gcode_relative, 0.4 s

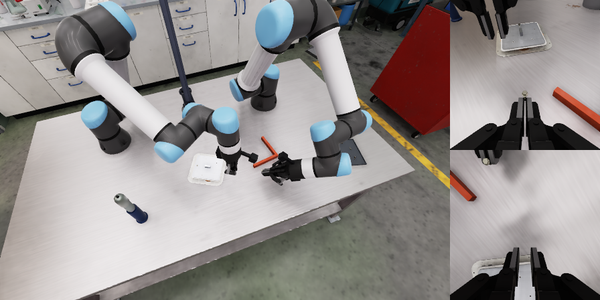R 483 76 115, 6 7 -100, 82 -58 1, 14. L 527 210 76, -47 -69 -55, -80 60 -7, 2. Camera 871 -69 829, -56 16 -81, 33 94 -4

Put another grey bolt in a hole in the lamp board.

T2 G91 G1 X-11.0 Y-76.6 Z0.0 A-3.1 B6.6 C1.0 S0.0
